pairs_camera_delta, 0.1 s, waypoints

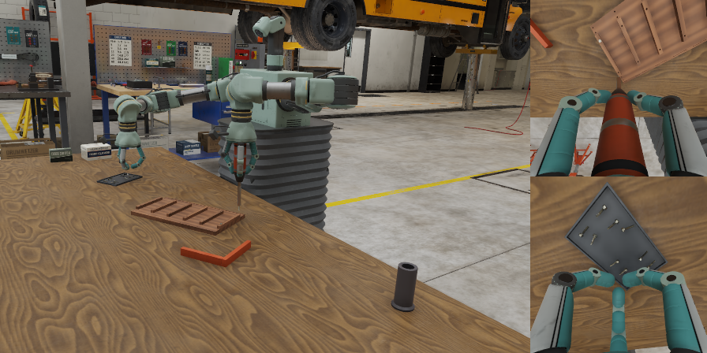R -530 -31 1754, -4 96 27, 15 -26 95, 14, tips 0 -15 133, 13 7 133, -13 7 132. L -74 -17 1337, -4 96 27, -89 -16 42, 26, tips 0 22 145, 18 -10 145, -18 -10 145. Base. Camera 502, 4 -96 -27

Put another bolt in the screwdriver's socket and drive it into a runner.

R: position x=+0 y=+0 z=+0 rotation rx=-0.3 ry=-0.6 rz=-0.3 grip=-1 thumb thumb_x=+0 thumb_y=+0 thumb_z=+0 index index_x=+0 index_y=+0 index_z=+0 middle middle_x=+1 middle_y=+0 middle_z=+0 | L: position x=+0 y=+1 z=+0 rotation rx=+0.2 ry=-0.1 rz=+0.4 grip=-14 thumb thumb_x=-1 thumb_y=-28 thumb_z=-16 index index_x=-35 index_y=+19 index_z=-30 middle middle_x=+38 middle_y=+18 middle_z=-31 | base forward=+0 left=-1 turn_left=+0.0
